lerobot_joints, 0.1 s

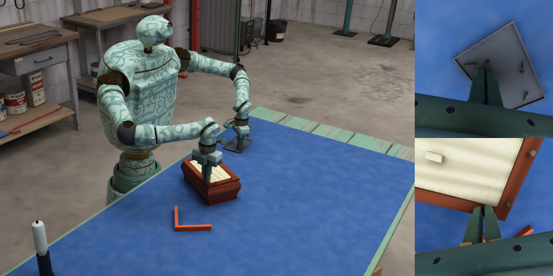R joints 85 37 -75 84 114 -115 -8, 573 -231 112, 1 -2 -100, 100 1 1, 6. L joints 79 51 -90 108 99 -93 139, 458 238 15, 0 0 -100, -78 62 0, 2. Torso joints 259. Base. Camera 1428 -1550 1087, -48 75 -45, 83 55 2
{"right_j1.pos": 84.9, "right_j2.pos": 37.3, "right_j3.pos": -75.2, "right_j4.pos": 84.1, "right_j5.pos": 113.6, "right_j6.pos": -115.2, "right_j7.pos": -7.6, "right_grip.pos": 5, "left_j1.pos": 78.9, "left_j2.pos": 50.7, "left_j3.pos": -90.5, "left_j4.pos": 108.2, "left_j5.pos": 98.6, "left_j6.pos": -92.9, "left_j7.pos": 139.1, "left_grip.pos": 2, "t1.pos": 258.9, "forward.pos": 0.0, "left.pos": 0.0, "turn_left.pos": 0.0}

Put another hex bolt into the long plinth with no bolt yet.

{"right_j1.pos": 84.9, "right_j2.pos": 37.1, "right_j3.pos": -75.3, "right_j4.pos": 83.5, "right_j5.pos": 114.0, "right_j6.pos": -115.4, "right_j7.pos": -7.8, "right_grip.pos": 18, "left_j1.pos": 78.7, "left_j2.pos": 50.6, "left_j3.pos": -90.5, "left_j4.pos": 107.9, "left_j5.pos": 98.5, "left_j6.pos": -92.8, "left_j7.pos": 138.9, "left_grip.pos": 0, "t1.pos": 258.7, "forward.pos": 0.0, "left.pos": 0.0, "turn_left.pos": 0.0}
